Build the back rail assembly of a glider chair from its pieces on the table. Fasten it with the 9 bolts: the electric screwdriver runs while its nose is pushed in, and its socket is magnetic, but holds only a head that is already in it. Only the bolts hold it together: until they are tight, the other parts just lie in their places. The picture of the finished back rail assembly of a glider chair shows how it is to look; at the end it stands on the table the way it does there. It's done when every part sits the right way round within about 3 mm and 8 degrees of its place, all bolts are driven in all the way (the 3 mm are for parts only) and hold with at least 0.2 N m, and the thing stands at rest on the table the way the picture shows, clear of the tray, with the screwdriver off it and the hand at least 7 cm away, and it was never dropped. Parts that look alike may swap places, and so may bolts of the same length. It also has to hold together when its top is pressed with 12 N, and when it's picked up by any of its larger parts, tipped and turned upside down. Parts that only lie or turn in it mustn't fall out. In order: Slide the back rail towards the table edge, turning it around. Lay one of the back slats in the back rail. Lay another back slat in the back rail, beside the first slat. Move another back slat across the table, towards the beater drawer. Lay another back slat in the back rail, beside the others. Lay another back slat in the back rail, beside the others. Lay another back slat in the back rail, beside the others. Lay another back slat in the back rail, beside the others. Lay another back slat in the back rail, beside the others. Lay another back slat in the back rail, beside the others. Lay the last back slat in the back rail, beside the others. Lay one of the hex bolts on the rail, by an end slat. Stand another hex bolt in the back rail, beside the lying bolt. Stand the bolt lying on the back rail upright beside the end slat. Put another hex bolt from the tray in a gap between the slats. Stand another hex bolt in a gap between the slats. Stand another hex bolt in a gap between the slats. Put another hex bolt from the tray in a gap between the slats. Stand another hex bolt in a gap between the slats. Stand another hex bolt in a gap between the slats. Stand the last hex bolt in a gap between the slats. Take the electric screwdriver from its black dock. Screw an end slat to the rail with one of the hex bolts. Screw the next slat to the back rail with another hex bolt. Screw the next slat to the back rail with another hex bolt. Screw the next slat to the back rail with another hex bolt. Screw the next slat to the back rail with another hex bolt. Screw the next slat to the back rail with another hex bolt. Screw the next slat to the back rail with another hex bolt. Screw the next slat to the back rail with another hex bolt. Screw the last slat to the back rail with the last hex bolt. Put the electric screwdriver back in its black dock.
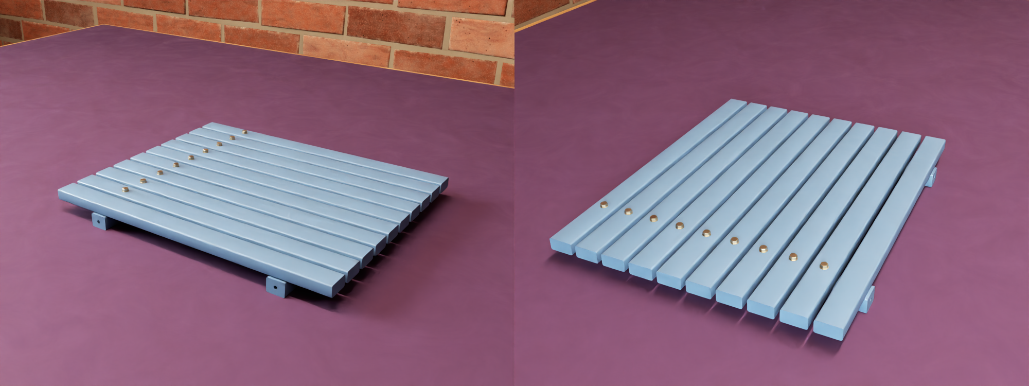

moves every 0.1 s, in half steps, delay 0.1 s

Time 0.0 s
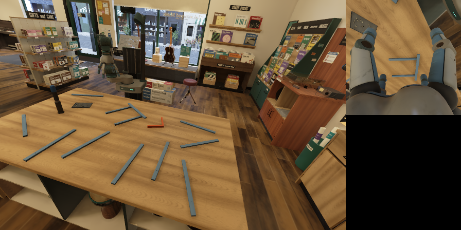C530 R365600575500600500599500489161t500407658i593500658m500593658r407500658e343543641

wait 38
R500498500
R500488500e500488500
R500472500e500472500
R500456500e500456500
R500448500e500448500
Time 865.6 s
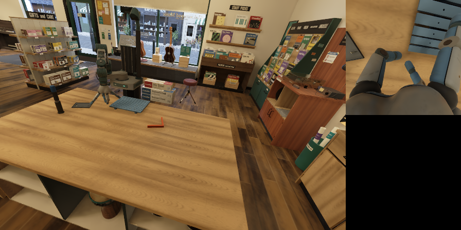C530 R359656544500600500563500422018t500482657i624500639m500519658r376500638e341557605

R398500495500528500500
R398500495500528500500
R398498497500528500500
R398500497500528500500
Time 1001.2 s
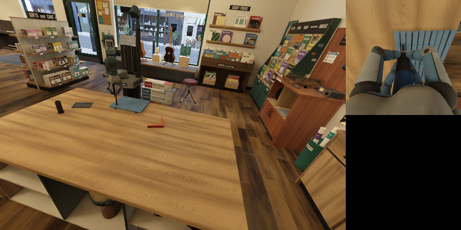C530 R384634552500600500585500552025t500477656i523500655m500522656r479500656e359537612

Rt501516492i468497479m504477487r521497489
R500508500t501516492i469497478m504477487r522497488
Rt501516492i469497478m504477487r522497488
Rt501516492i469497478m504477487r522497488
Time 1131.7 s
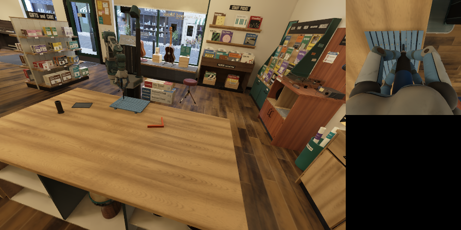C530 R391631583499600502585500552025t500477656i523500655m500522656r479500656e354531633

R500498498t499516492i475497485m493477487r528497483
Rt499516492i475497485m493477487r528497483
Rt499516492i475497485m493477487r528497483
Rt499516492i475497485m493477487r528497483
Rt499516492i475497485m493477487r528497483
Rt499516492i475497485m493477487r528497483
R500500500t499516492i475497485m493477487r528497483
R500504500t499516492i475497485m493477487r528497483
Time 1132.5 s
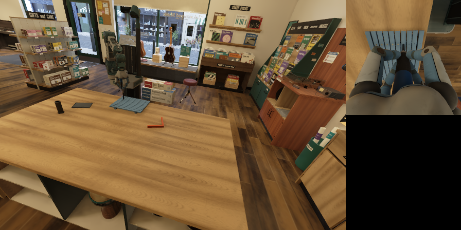C530 R391631583499600502585500552025t500477656i523500655m500522656r479500656e354531632

R500506500t499516492i475497485m493477487r528497483
R500504500t499516492i475497485m493477487r528497483
R500504500t499516492i475497485m493477487r528497483
R500506500t499516492i475497485m493477487r528497483
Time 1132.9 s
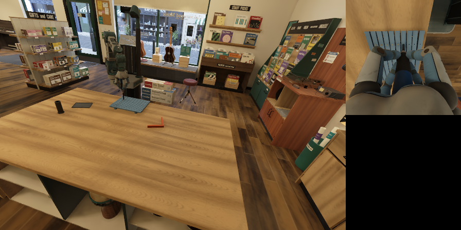C530 R391632583499600502585500552025t500477656i523500655m500522656r479500656e354531632

Rt499516492i475497485m493477487r528497483
R498506500t499516492i475497485m493477487r528497483
Rt499516492i475497485m493477487r528497483
R500506500t499516492i475497485m493477487r528497483
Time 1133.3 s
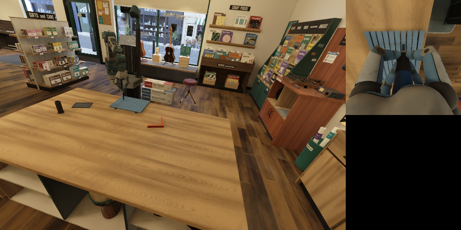C530 R391632583499600502585500552025t500478656i523500655m500522656r479500656e354531632

Rt499516492i475497485m493477487r528497483
R500506500t499516492i475497485m493477487r528497483
Rt499516492i475497485m493477487r528497483
Rt499516492i475497485m493477487r528497483
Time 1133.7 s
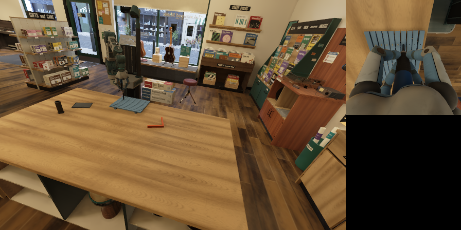C530 R391633583499600502585500552025t500477656i523500655m500522656r479500656e355531631

R498508500t499516492i475497485m493477487r528497483
Rt499516492i475497485m493477487r528497483
Rt499516492i475497485m493477487r527497483
Rt499516492i475497485m493477487r527497484
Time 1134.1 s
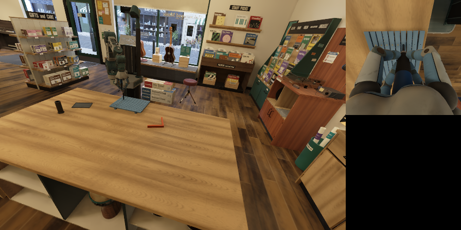C530 R391633583499600502585500552025t500478656i523500655m500522656r479500656e355531631

R500506500t499516492i475497485m493477487r528497483
Rt499516492i475497485m493477487r528497483
R500508500t499516492i475497485m493477487r528497483
Rt499516492i475497485m493477487r528497483
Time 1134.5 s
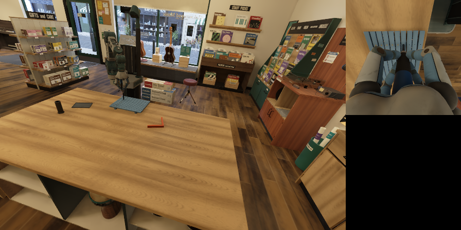C530 R391633583499600502585500552025t500478656i523500655m500522656r479500656e355531631

Rt499516492i475497485m493477487r528497483
Rt499516492i475497485m493477487r528497483
Rt499516492i475497485m493477487r527497483
Rt499516492i475497485m493477487r527497483
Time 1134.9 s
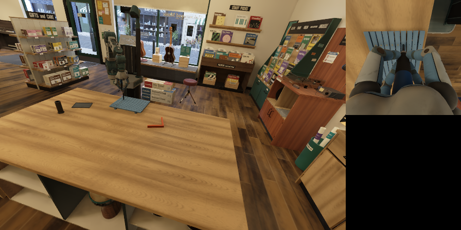C530 R391633583499600502585500552025t500478656i523500655m500522656r479500656e355531631

Rt499516492i475497485m493477487r528497483
R500508500t499516492i475497485m493477487r528497483
Rt499516492i475497485m493477487r528497483
Rt499516492i475497485m493477487r527497483
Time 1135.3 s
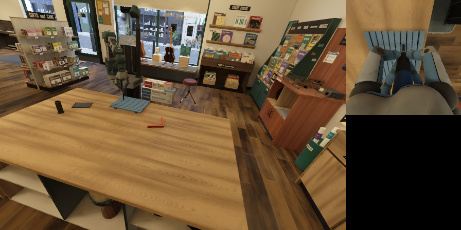C530 R391634583499600502585500552025t500478656i523500655m500522656r479500656e355531631

Rt499516492i475497485m493477487r527497483
Rt499516492i475497485m493477487r528497483
Rt499516492i475497485m493477487r528497483
Rt499516492i475498485m493477487r528497483
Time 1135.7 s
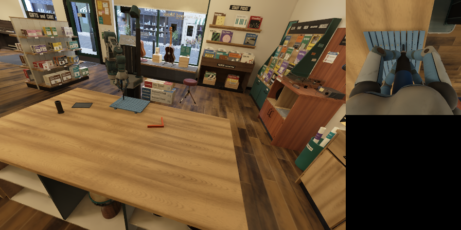C530 R391634583499600502585500552025t500478656i523500655m500522656r479500656e355531631

Rt499516492i475498485m493477487r527497484
Rt499516492i475498485m493477487r527497484
Rt499516492i475498485m493477487r528497483
Rt499516492i475498485m493477487r528497483
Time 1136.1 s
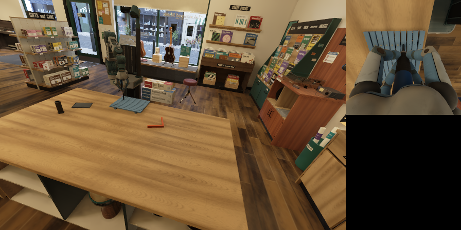C530 R391634583499600502585500552025t500478656i523500655m500522656r479500656e355531631

Rt499516492i475498485m493477487r528497483
Rt499516492i475498485m493477487r527497484
Rt499516492i475498485m493477487r527497484
Rt499516492i475498485m493477487r528497483
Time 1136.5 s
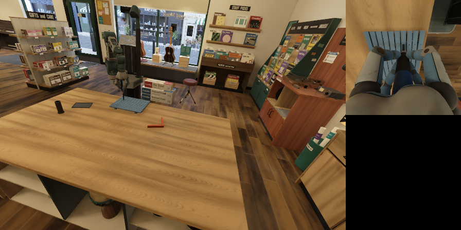C530 R391634583499600502585500552025t500478656i523500655m500522656r479500656e355531631

R500506500t499516492i475498485m493477487r528497483
R500508500t499516492i475498485m493477487r528497483
Rt499516492i475498485m493477487r527497484
Rt499516492i475498485m493477487r527497484
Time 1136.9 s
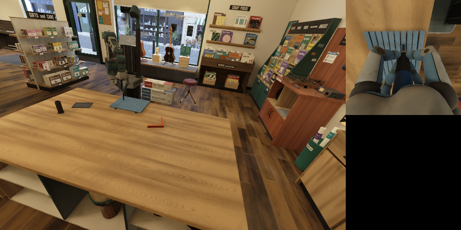C530 R391634583499600502585500552025t500478656i523500655m500522656r479500656e355531631

Rt499516492i475498485m493477487r528497483
Rt499516492i475498485m493477487r528497483
R500508500t499516492i475498485m493477487r528497483
Rt499516492i475498485m493477487r527497484
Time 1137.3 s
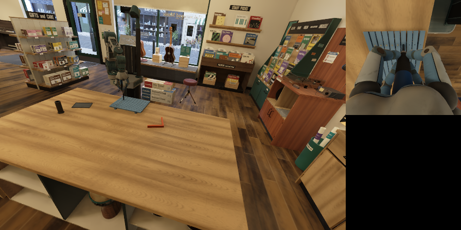C530 R391634583499600502585500552025t500478656i523500655m500522656r479500656e355531631

Rt499516492i475498485m493477487r527497484
Rt499516492i475498485m493477487r528498483
Rt499516492i475498485m493477487r528498483
Rt499516492i475498485m493477487r528498483
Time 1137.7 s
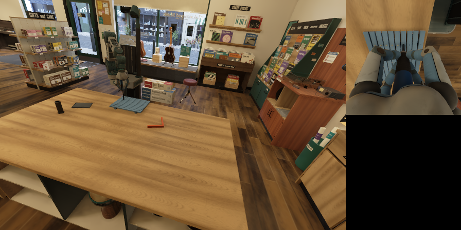C530 R391634583499600502585500552025t500478656i523500655m500522656r479500656e355531631

Rt499516491i475498485m493477486r527498483
R498508500t499516491i475498485m493477486r527498483
Rt499516492i475498485m493477487r528498483
Rt499516492i475498485m493477487r526497485
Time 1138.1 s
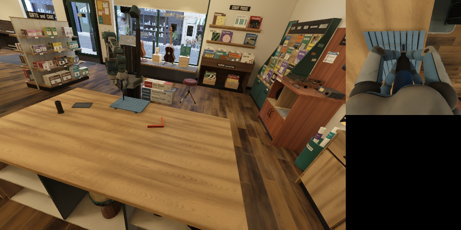C530 R391635583499600502585500553025t500477655i523500655m500522656r479500656e355531631

Rt499516492i475498485m493477487r526498484
Rt499516492i475498485m493477487r527498484
Rt499516492i475498485m493477487r527498483
R500508500t499516492i475498485m493477487r527498484
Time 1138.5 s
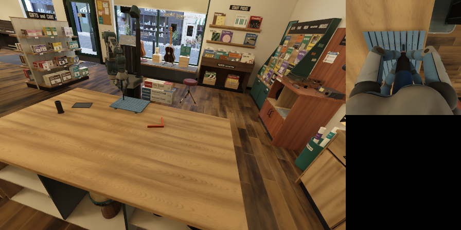C530 R391635583499600502585500553025t500477655i523500655m500522656r479500656e355531631

Rt499516492i475498485m493477487r527498484
Rt499516492i475498485m493477487r527498484
Rt499516492i475498485m493477487r527498484
Rt499516492i475498485m493477487r527498484
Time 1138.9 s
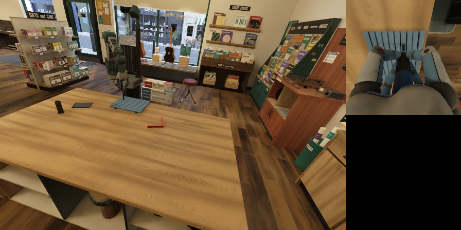C530 R391635583499600502585500552025t500477655i523500655m500522656r479500656e355531631

Rt499516492i475498485m493477487r527498484
Rt499516492i475498485m493477487r527498484
Rt499516492i475498485m493477487r527498484
Rt499516492i475498485m493477487r527498484
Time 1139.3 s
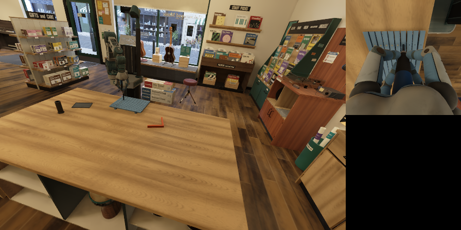C530 R391635583499600502585500552025t500477655i523500655m500522656r479500656e355531631

Rt499516492i475498485m493477487r527498484
Rt499516492i475498485m493477487r527498484
Rt499516492i475498485m493477487r527498484
Rt499516492i475498485m493477487r527498484
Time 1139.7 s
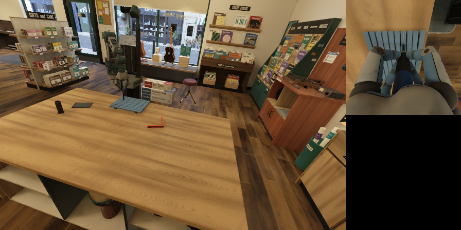C530 R391635583499600502585500552025t500477655i523500655m500522656r479500656e355531631

Rt499516492i475498485m493477487r527498484
Rt499516492i475498485m493477487r527498484
Rt499516492i475498485m493477487r527498484
R500504500t499516492i475498485m493477487r527498484
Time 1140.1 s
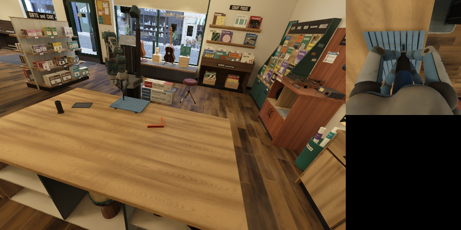C530 R391635583499600502585500552025t500477655i523500655m500522656r479500656e355531631

R500502500t499516492i475498485m493477487r527498484
R500498500t499516492i475498485m493477487r527498483
R500494498t499516492i475498485m493477487r527498483
R500494498t499516492i475498485m493477487r527498484
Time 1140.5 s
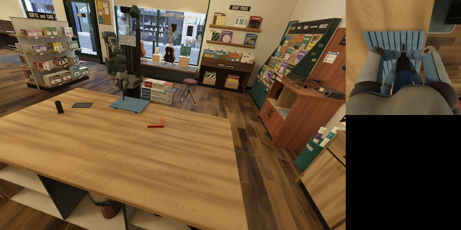C530 R391634583499600502585500552025t500477655i523500655m500522656r479500656e355531631

R500492500t499516492i475498485m493477487r528498483
R500488500t499516492i475498485m493477487r528498483
R500486500t499516492i475498485m493477487r528498483
R498490500t499516492i475498485m493477487r527498483
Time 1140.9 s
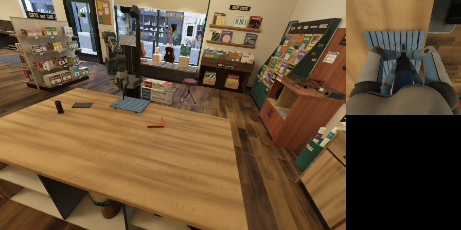C530 R391632582499600502585500552025t500477655i523500655m500522656r479500656e355531632

Rt499516492i475498485m493477487r527498483
R500498502t499516492i475498485m493477487r528498483
Rt499516492i475498485m493477487r528498483
Rt499516492i475498485m493477487r527498483
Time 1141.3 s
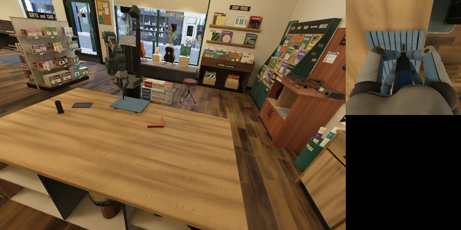C530 R391631583499600502585500552025t500477655i523500655m500522656r479500656e354531632

Rt499516492i475498485m493477487r527498483
Rt499516492i475498485m493477487r528498483
Rt499516492i475498485m493477487r528498483
Rt499516492i475498485m493477487r528498483
Rt499516492i475498485m493477487r527498483
Rt499516492i475498485m493477487r527498483
Rt499516492i475498485m493477487r528498483
Rt499516492i475498485m493477487r528498483
Rt499516492i475498485m493477487r528498483
Rt499516492i475498485m493477487r527498483
R502498500t499516492i475498485m493477487r527498483
R515498496t499516492i475498485m493477487r528498483
R533498492t499516492i475498485m493477487r528498483
R559496487t499516492i475498485m493477487r528498483
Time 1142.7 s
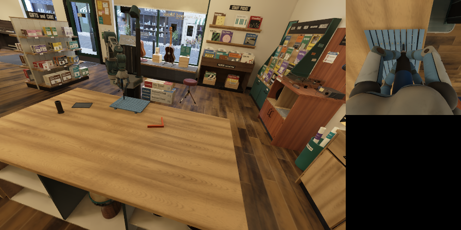C530 R393631582499600502585500552025t500477655i523500655m500522656r479500656e355531631

R578494482t499516492i475498485m493477487r527498483
R590496481t499516492i475498485m493477487r527498483
R592498481t499516492i475498485m493477487r528498483
R590496481t499516492i475498485m493477487r528498483
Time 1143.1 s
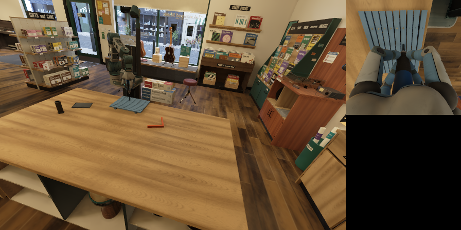C530 R413631578499600502585500552025t500477655i523500655m500522656r479500656e369533623

R587496484t499516492i475498485m493477487r528498483
R571496486t499516492i475498485m493477487r527498483
R551496491t499516492i475498485m493477487r527498483
R526498495t499516492i475498485m493477487r528498483
